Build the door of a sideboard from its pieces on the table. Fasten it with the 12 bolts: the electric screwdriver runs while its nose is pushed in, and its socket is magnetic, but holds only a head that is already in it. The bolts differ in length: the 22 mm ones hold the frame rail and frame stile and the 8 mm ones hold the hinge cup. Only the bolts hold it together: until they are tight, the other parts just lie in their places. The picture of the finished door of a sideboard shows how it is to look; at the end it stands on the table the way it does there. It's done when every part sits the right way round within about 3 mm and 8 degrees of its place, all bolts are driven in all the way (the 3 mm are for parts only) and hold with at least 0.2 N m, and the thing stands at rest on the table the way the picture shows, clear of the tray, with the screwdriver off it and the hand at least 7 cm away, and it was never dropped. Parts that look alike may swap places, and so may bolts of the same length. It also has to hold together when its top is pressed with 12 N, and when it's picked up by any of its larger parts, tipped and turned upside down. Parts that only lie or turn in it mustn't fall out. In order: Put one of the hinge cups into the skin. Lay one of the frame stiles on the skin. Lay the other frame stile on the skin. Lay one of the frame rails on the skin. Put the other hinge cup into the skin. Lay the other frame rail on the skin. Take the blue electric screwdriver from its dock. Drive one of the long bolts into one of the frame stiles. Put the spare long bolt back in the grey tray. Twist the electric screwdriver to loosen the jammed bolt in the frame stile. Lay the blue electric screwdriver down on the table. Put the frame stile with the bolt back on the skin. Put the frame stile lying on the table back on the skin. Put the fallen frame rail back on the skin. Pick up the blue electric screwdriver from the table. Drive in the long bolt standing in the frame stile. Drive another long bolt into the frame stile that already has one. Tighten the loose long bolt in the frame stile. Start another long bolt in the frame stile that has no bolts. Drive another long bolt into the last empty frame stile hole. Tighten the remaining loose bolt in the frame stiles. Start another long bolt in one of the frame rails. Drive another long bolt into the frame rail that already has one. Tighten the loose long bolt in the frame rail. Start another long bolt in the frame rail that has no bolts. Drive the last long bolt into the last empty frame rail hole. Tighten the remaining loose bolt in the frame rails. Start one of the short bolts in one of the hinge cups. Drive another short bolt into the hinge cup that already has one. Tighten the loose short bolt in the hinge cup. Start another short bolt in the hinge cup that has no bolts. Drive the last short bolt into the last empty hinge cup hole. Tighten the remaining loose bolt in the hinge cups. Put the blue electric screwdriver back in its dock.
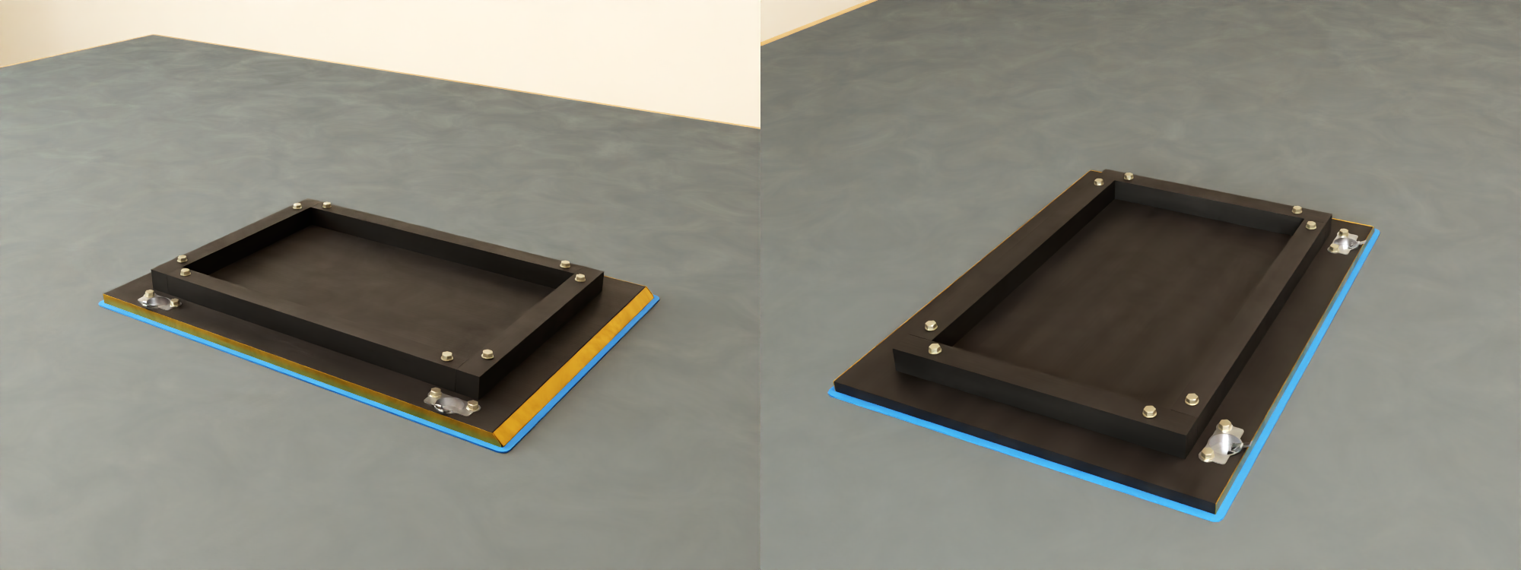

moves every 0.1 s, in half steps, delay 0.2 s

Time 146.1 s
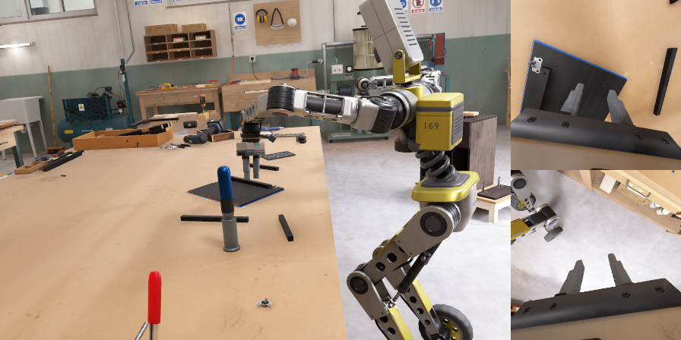C515 R618597751500600500450500587045e690543746 L490607636494597477445477420045e519534585

L469510391476480515500
L469504394478480517500
L473502402479482516500e509518455
L475506410481484514500
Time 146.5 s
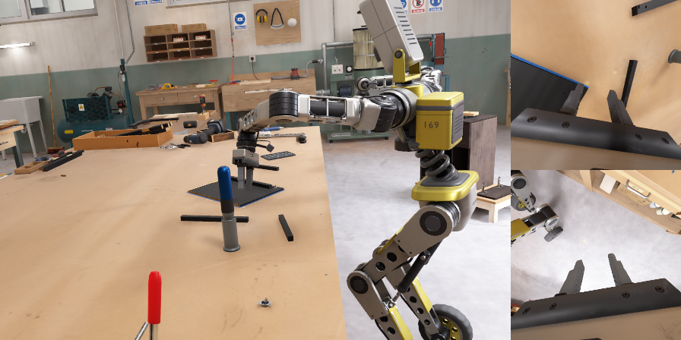C515 R618597751500600500450500587045e690543746 L483610613489591459461458418045e520537574

L482506433486488512500
L490500458491492508500
L497498481
hold
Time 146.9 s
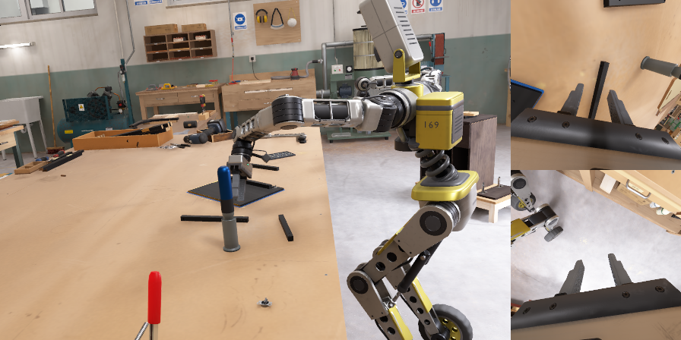C515 R618597751500600500450500587045e690543746 L479611596486584447474445420045e522540566

hold
hold
hold
hold
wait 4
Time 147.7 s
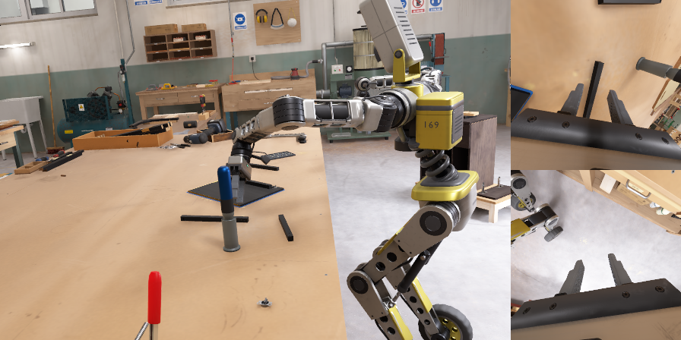C515 R618597751500600500450500587045e690543746 L478610592485582445477443421045e522540565

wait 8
L497500500
L487504498509500498500
L476510497520500496500
L461516492536500490500
L445522489548500485500
L438524490554500485500
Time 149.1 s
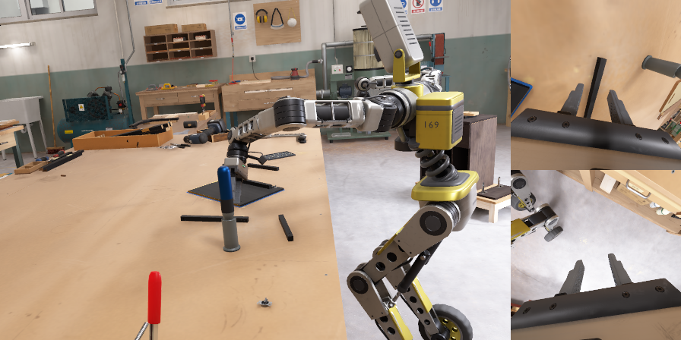C515 R618597751500600500450500587045e690543746 L475612592487587453476451416045e523541564

L438524493555500487500
L449524494545500490500
L464526495532500494500
L480526499517502496500
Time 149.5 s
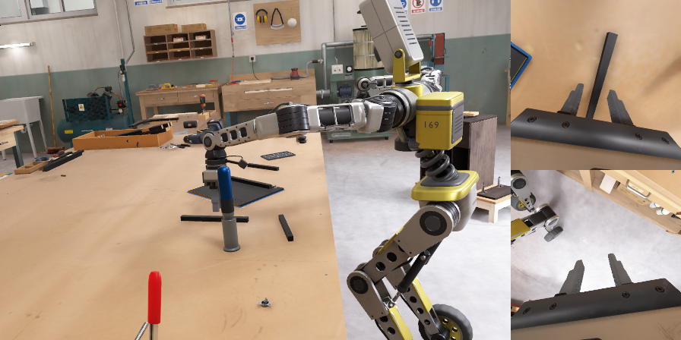C515 R618597751500600500450500587045e690543746 L462617590498599490473489404045e524545559

L494526500
L500522500500500500500
L500516500
L500508500
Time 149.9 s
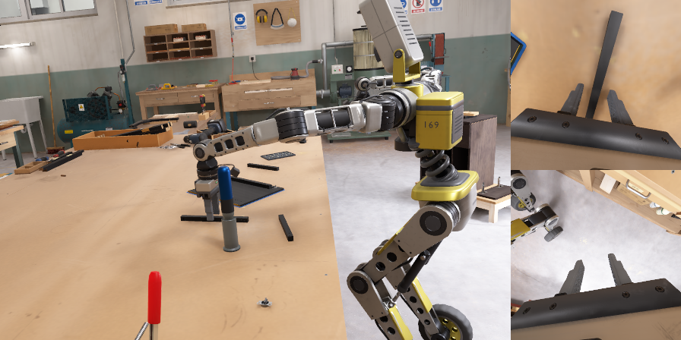C515 R618597751500600500450500587045e690543746 L459622589501600500472501404045e523549562

hold
hold
L500500500
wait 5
L500500500500500500460
L500500500500500500460
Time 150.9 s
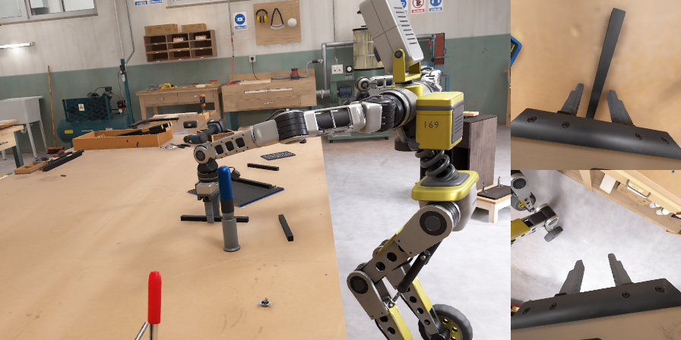C515 R618597751500600500450500587045e690543746 L459624589500600500473500404045e523550562

L500500500500500500466
hold
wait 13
R492498497497504497500 L500492500
R477496491495510497500 L500482500
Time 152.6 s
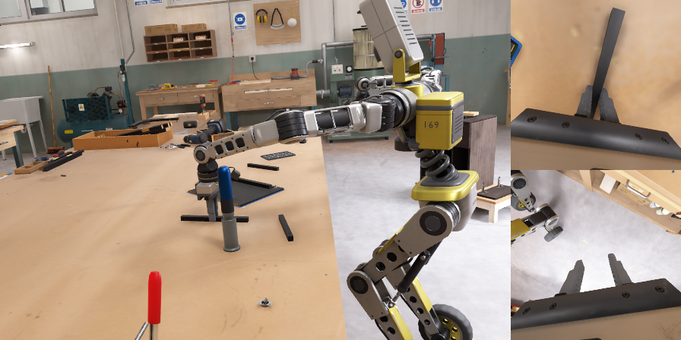C515 R618597751500600500450500587045e690543746 L459624589500600500473500404015e523550562

R453490480488518495500 L501462502
R434484470483526493500 L503444503
R416480464479534491500 L508438512502502499500
R405478463476538494500e400460510 L518442524506502498500
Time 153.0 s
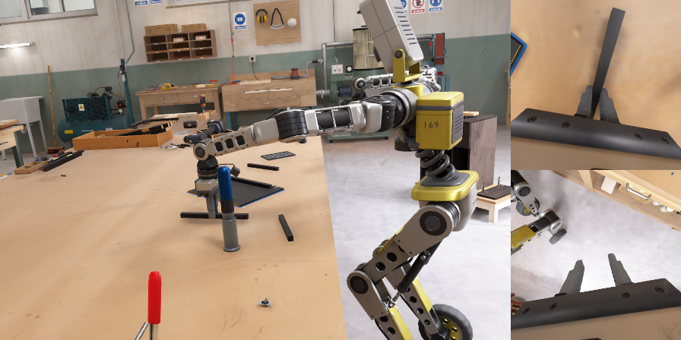C515 R613596749502600496456505590045e684539748 L459620589500600500473500404015e523548561

R402476460475538495500 L532454546510504496500
R401474459475538495500 L546466566512506495500
R400474457475538498500 L558474579513508494500e506488489
R399474460474538501500 L564478583516508494500
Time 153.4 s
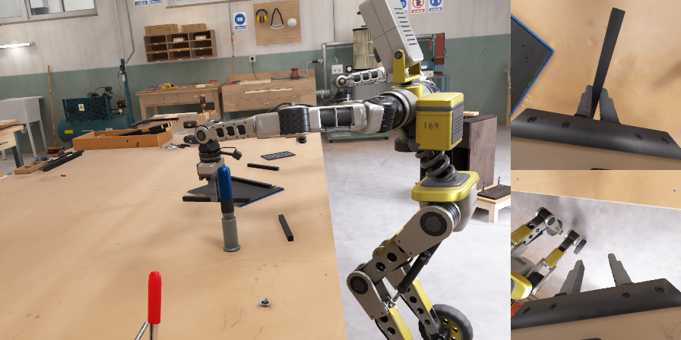C515 R594591741504598478482522596045e663531751 L462608595501600504471504404015e525545558

R399474460474540504500 L565482584518508493500
R398476462474540504500 L563484585518508493500
R396476463476538505500 L562484587518508493500
R396478463475538508500 L563482585518508493500e496492511
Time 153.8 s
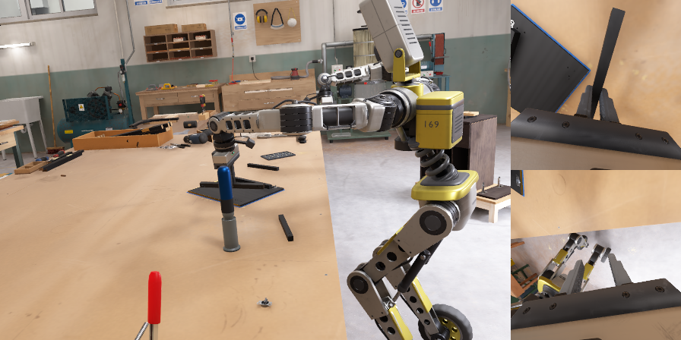C515 R572586732496592460509540591045e646529750 L475603612505599514466515407015e526543556

R396476463475538511500e452508484 L564482583516508491500
R396474466476540512500 L562482581515508493500
R400472467479538513500 L562482584518508493500
R409480471481532511500 L562484587516508491500
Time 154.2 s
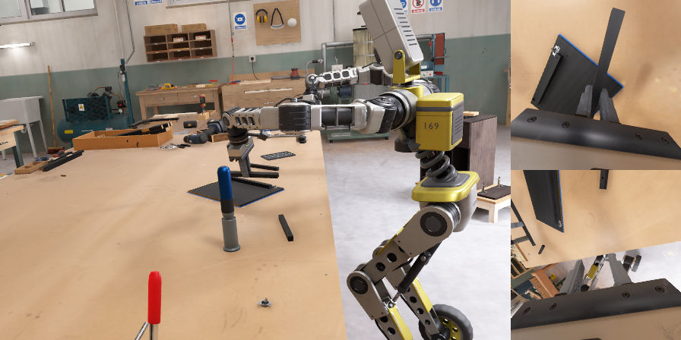C515 R550581724479582447530557576045e633532746 L489599630512596525462528412015e525542558

R432484480487524509500 L562480587516508491500
R458490489492516507500 L561480585516510491500
R480494496497508505500 L562478584516508491500e487490537
L564480583515508493500
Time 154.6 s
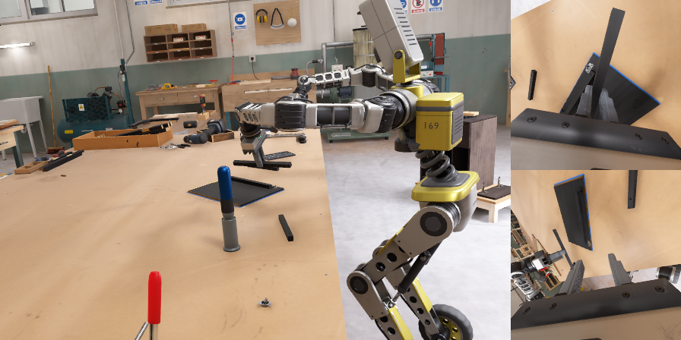C515 R533576718462573443541568560045e625533743 L500596646518592534459538417015e523542564

R500500500 L562480581515508493500
L562482581516508491500
L559478584516508491500e491498550
L559478584515508490500
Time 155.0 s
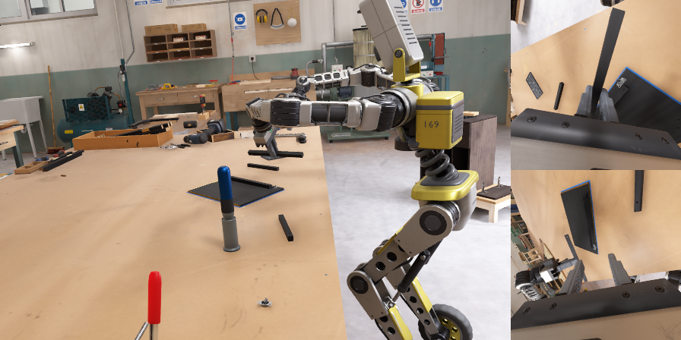C515 R529575717458571443543571556045e624533743 L515591666526586543456551426015e520540572

L561476585515508490500
L562478584515508490500
L558480576513508491500e499500557
L550482567512506492500
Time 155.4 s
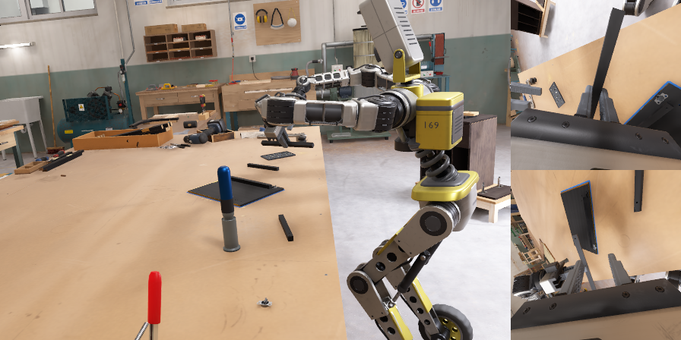C515 R529575717457571443543571556045e624533743 L526587682534580550456560433015e518541584

L536488548510504494500
L522494529
L509498513503502497500
hold
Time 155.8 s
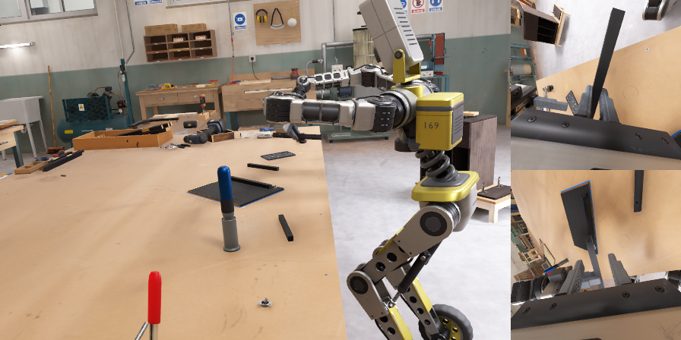C515 R529575717457571443543571556045e624533743 L539583698542572555457569442015e518541596

L500500500
hold
hold
L500500500
hold
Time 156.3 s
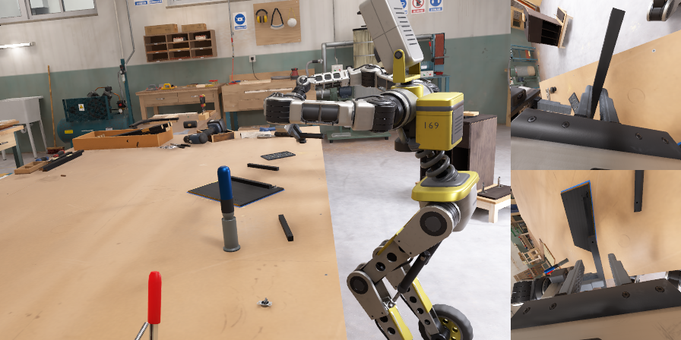C515 R529575717457571443543571556045e624533743 L540583700543571556457571443015e518542597

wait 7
R500502497
R499506493
R500514484
R499522474
R499524472
R498522473
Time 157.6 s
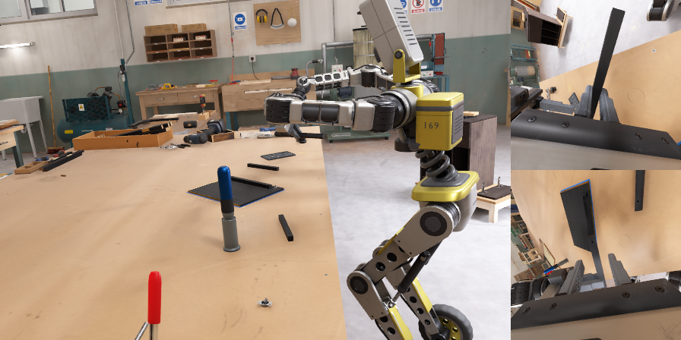C515 R529577715457571443542571556045e624533743 L540583700543571556457571443015e518542597

R497520476
R496516480
R495512488
R495508494
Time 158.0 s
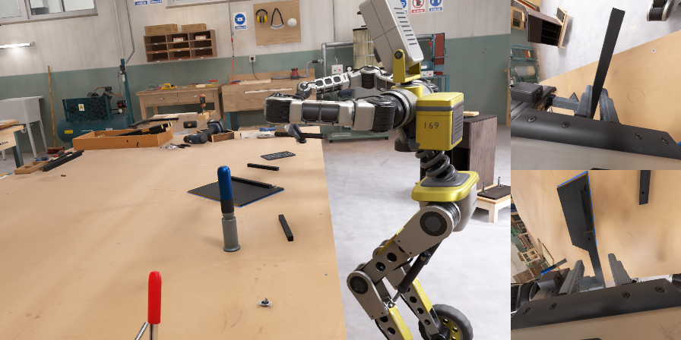C515 R528581710458571443543571556045e623535743 L540583700543571556457571443015e518542597

R497504497
hold
R500500500500500500460
R500500500500500500460
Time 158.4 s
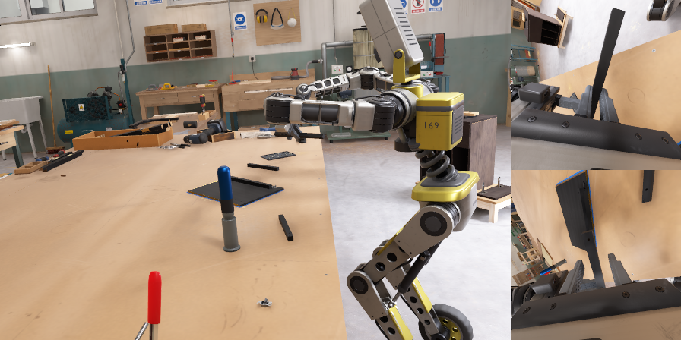C515 R527583708457571443542571556045e622535742 L540583700543571556457571443015e518542597

R500500500500500500460
R500500500500500500484
hold
hold
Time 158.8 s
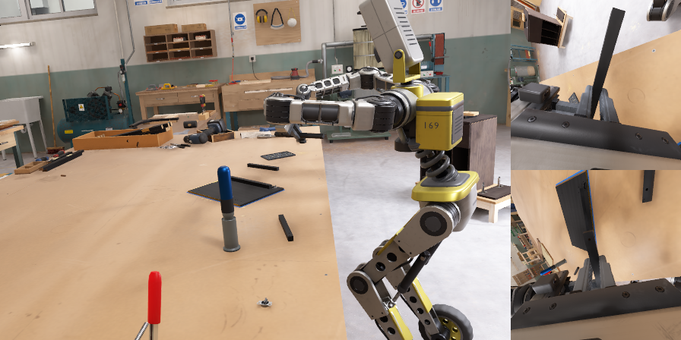C515 R527583708457571443542571556014e622535742 L540583700543571556457571443015e518542597

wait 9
L500500500500500500531
hold
hold
hold
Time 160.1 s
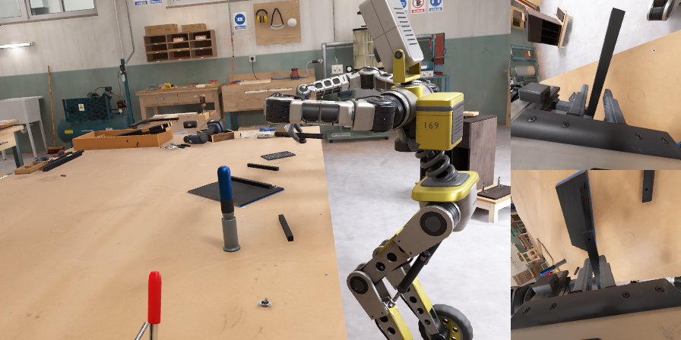C515 R527583708457571443543571556014e622535742 L540583700543571556457571444029e518542597

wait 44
L497496497
L493490492
L486478483500498500500
L479470473497496500500
L473474460489490499500
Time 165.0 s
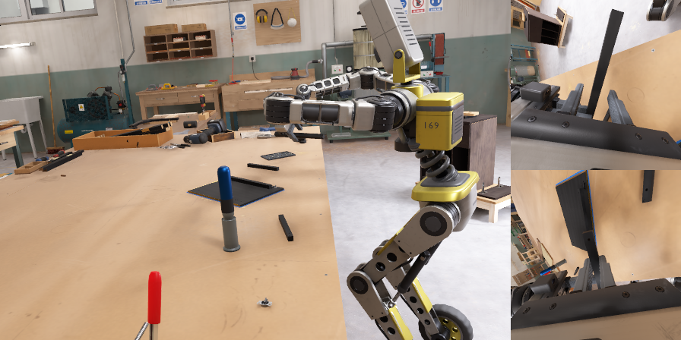C515 R527583708457571443542571556014e622535742 L539582699543571556457571443046e518542596

L469486452479482497500
L467504449466472495500e507464478
L465524448456460495500
L466536445452452497500
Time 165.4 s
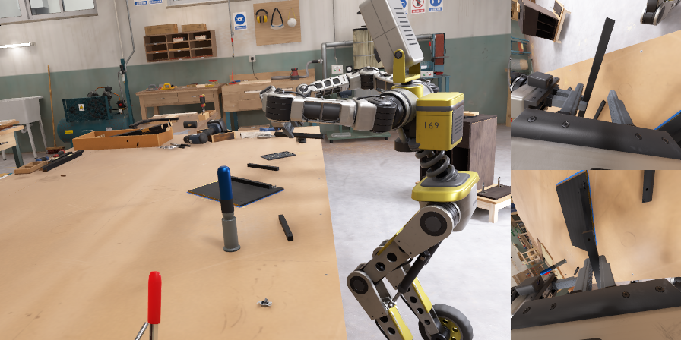C515 R527583708457571443542571556014e622535742 L535577693540574554461568437046e518538590

L466540442451448498500
L464540444453446501500
L466540445456444504500
L466540445458442507500e511466506
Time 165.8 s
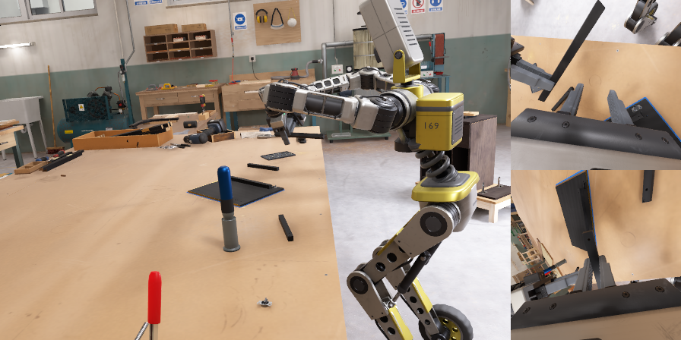C515 R527583708457571443542571556014e622536742 L527584680527589537491540409046e520531588

L466538445461442510500
L470534447465446515500
L475532453471450515500
L481522466478462511500
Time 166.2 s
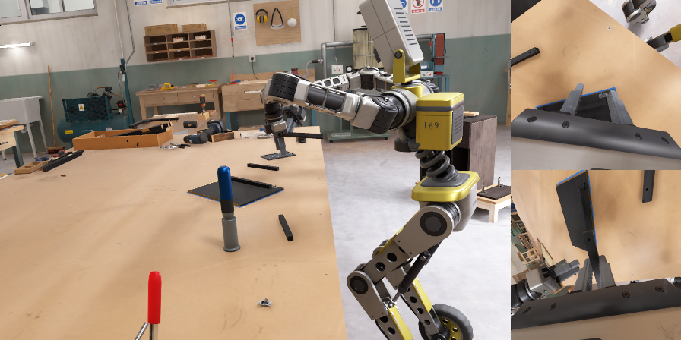C515 R527583708457571443542571556014e622535742 L519592668511598516530512405046e522524589

L486514478487476506500
L491508489493488504500
hold
hold
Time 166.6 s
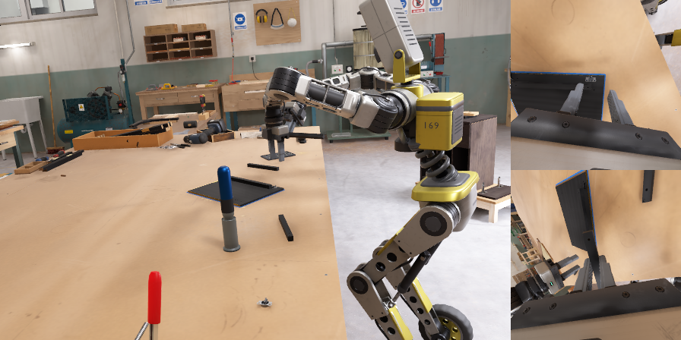C515 R527583708457571443542571556014e622535742 L515597660501600501555500416046e523522591

hold
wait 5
R499500498 L500500497 B500500504
R493500492500498500500 L498500491500498500500 B500500511
R487500482500496500500 L496500480501494502500 B500500521
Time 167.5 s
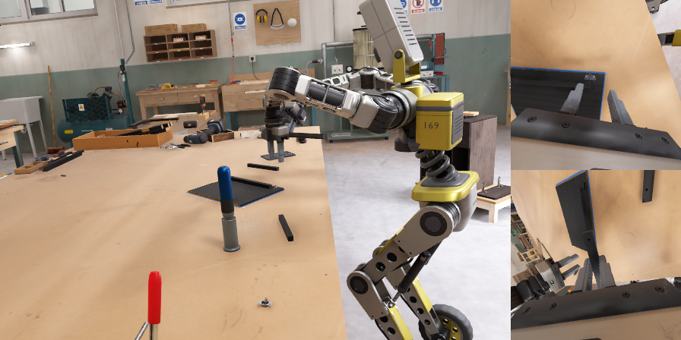C515 R527583708457571443542571556014e622535742 L514597660500600499556499417046e523522592

R482500473500494500500 L492500470500492500500 B500500531
R478498466500492500500 L491500465500492500500 B500500540
R478500466500492500500 L493500464500492500500 B500500548
R484500466500492500500 L495500464500492500500 B500500555
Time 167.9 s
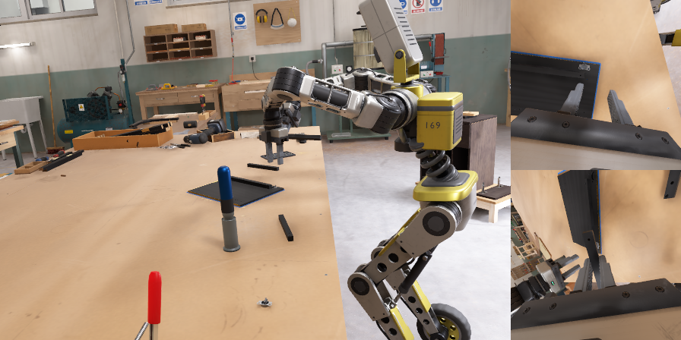C515 R521583698462571440538571560014e613536740 L512597649500600499564499423046e525522582

R485500468500492500500 L500500466500492500500 B500500562
R487500469500494500500 L501500470500494500500 B500500569
R491500471500494500500 L502498472500494500500 B500500574
R493498474500494500500 L502500475500494500500 B500500578
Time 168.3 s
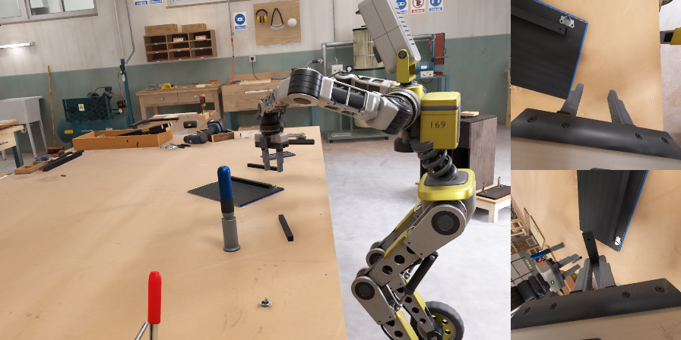C515 R508583672476571433524571567014e590537729 L510598622500600499579499439046e536522558

R497498479500496500500 L504500480500496500500 B500500581
R498500483500498500500 L504500486500496500500 B500500583
R499500490500498500500 L502500490 B500500583
R500500494 L502500496 B500500582
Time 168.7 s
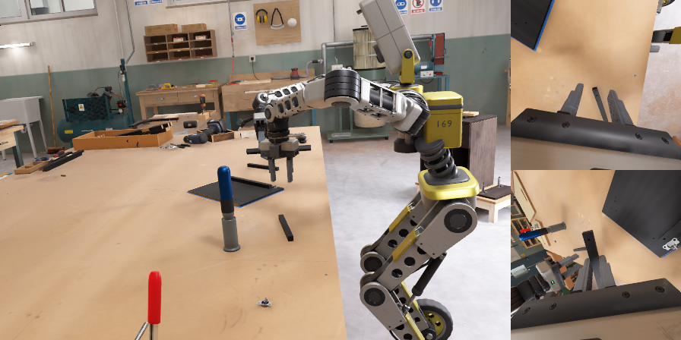C515 R501583636496571429505571571014e565538711 L516598588500600500592500462046e557523532

R500500500 B500500580
R498500504 L500498503 B500500578
R498500510500502500500 L497498505500502500500 B500500574
R498500513500504500500 L492500509 B500500569
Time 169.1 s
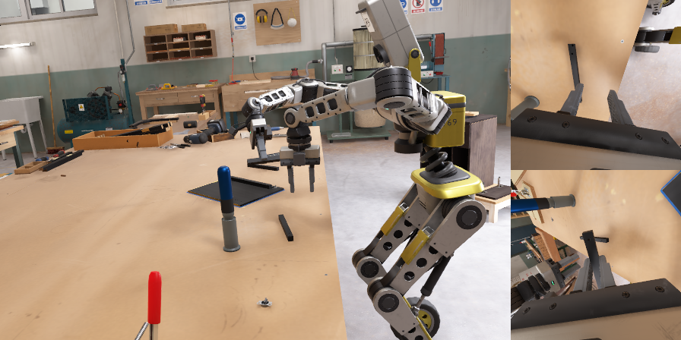C515 R503583602514571431487571570014e547538690 L530598560500600500599500486046e584523516

R494500518 L489500515499504498500 B500500563
R493500522500504500500 L486500517499506498500 B500500556
R491500526500506500500 L483500520500506500500 B500500549
R488498529500508500500e501488531 L480500520500506500500 B500500540
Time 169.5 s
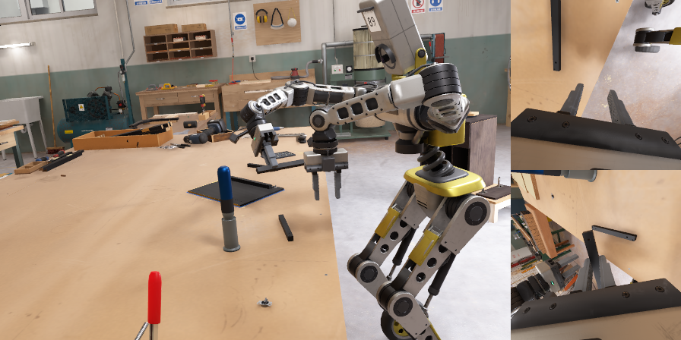C515 R509583579525571434476571567014e536538673 L543597543500600500600500504046e606523508

R485498532500508500500 L477500522500508500500 B500500531
R483500536500508500500 L474500525500508500500 B500500522
R483502536500508500500 L473500526500508500500 B500500512
R483500536500508500500 L473500526500508500500
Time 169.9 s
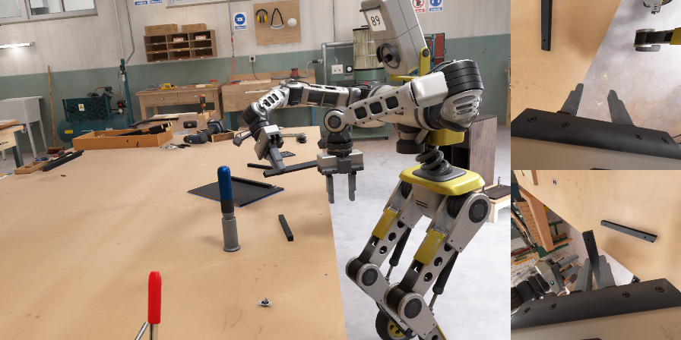C515 R514583568531571437470570564014e530536667 L551597535501600500599499513046e615523508

R485498534500508500500 L476500524500508500500
R488498526 L483500517500506500500
R495500512500502500500 L491500508
L497500503
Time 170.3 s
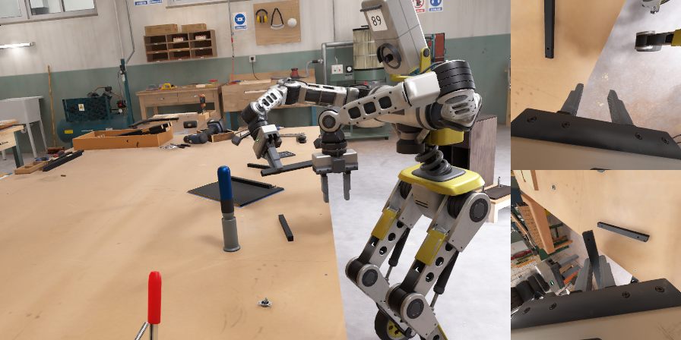C515 R512583573528571435472571565014e529535672 L548598538501600500600499509046e611523511

R498500501
L498500501
hold
R500500500
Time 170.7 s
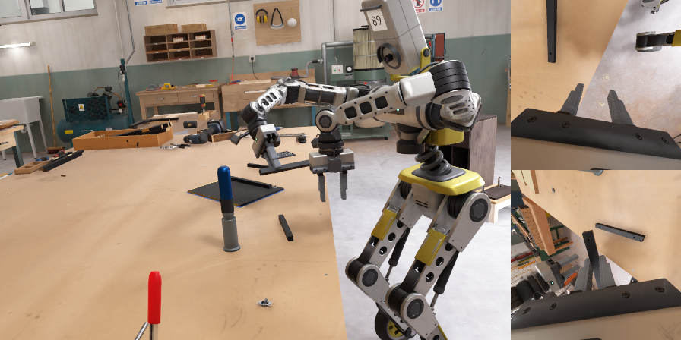C515 R511583575528571435472570565014e529535674 L547597539501600500600499508046e610523512

hold
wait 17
R497502508501494502500
R492508518505486503500
R482518537511470506500
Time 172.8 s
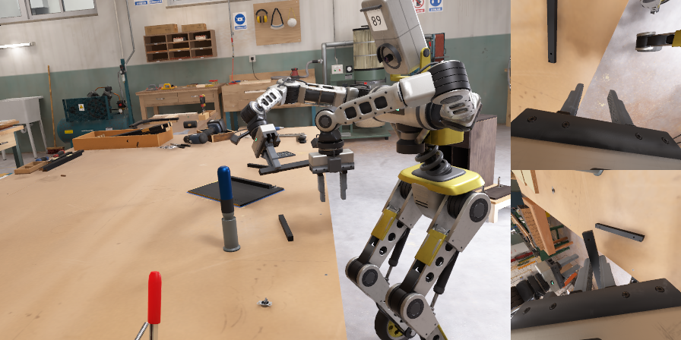C515 R511583575528571435472570565014e529535674 L546597539501600500600499508046e610523512

R473528558516452510500
R465536575519438516500
R461542587520432520500
R459542591520428523500
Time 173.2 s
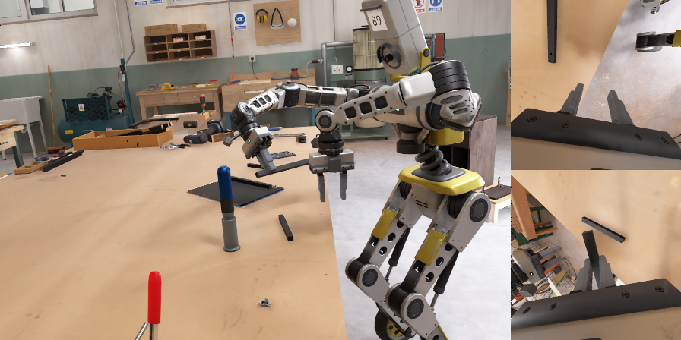C515 R507588584538578451451563561014e529538670 L546597539501600500600499508046e610523512

R455540592517426525500
R452540592514426528500
R447540591511428531500
R444540588506428532500
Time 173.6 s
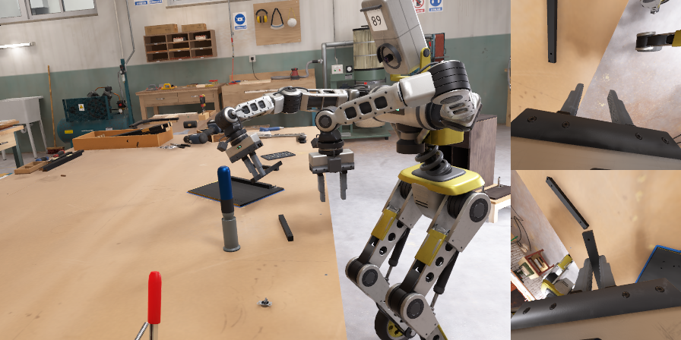C515 R499595601543588479420548537014e529542661 L546597539501600500600499508046e610523512

R443538584502426530500
R442536579496426530500e495490546
R443538578494428529500
R446538576490432528500
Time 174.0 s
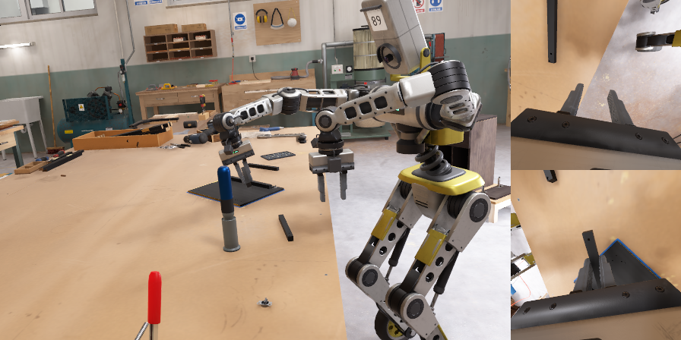C515 R486605621524597503405525483014e529543663 L546597539501600500600499508046e610523512

R451536569488436523500
R462526554490450516500
R476516534494468511500
R488508516497484505500
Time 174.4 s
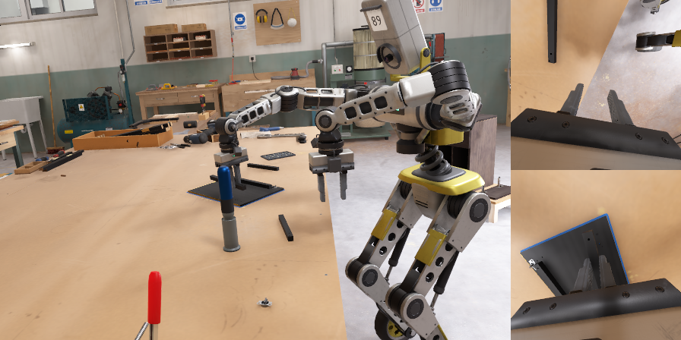C515 R475612637504600503421505439014e528542677 L546597539501600500600499508046e610523512

R497502505
hold
hold
hold
hold
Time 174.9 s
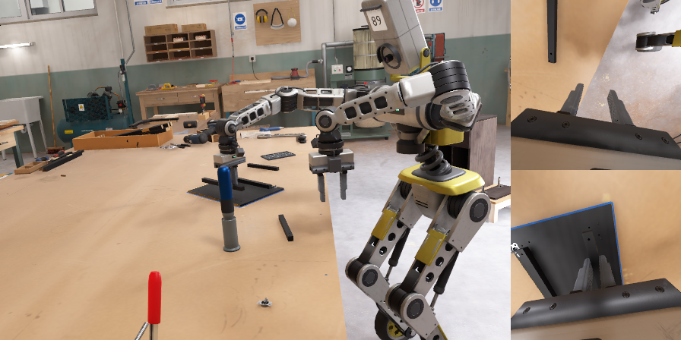C515 R472614640501600500428501431014e528543682 L546597539501600500600499508046e610523512

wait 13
R497500500
R492502497498500501500
R486504493
R483508493
R485512495
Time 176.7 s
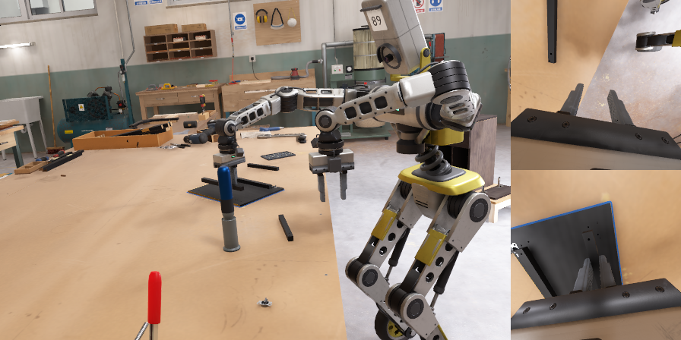C515 R472614640501600500428500431014e528544682 L546597539501600500600499508046e610523512

R492516497
R496516498
R498518501
R500518500
